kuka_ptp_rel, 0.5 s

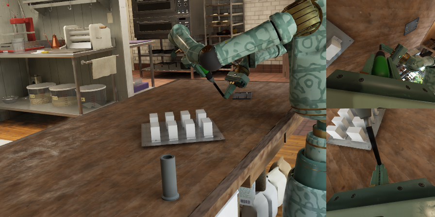R joints 62 42 -85 115 55 -48 -146, 453 -33 82, 35 61 -71, 86 -50 0, 1. L joints 72 22 -53 77 135 -119 -104, 510 59 212, -29 -51 -81, -17 -81 57, 34. Torso joints 306. Base. Camera -202 1546 476, 52 -82 -25, -85 -52 -7

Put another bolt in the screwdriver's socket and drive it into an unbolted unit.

R: GRIP(0.0)
L: PTP_REL {A1 0.34, A2 0.29, A3 -0.01, A4 0.05, A5 0.57, A6 -0.31, A7 0.20}
L: GRIP(0.9)
